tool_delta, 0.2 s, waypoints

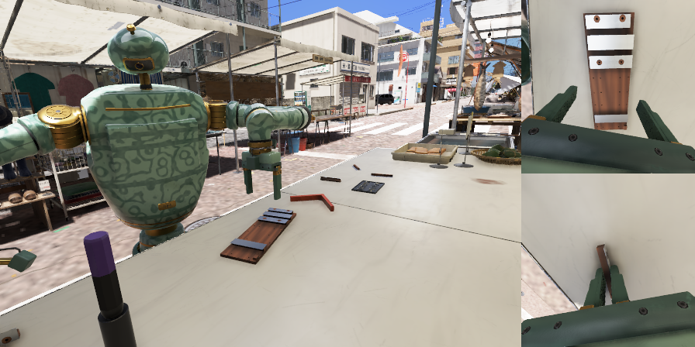R -482 360 360, 0 100 0, 57 0 -82, 10. L -7 252 749, 0 100 -2, 77 -1 -64, 95. Base. Camera 374, -1 25 97, 100 5 0

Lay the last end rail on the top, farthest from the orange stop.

R500501493500500500490 L497498498502499494500 B500500500
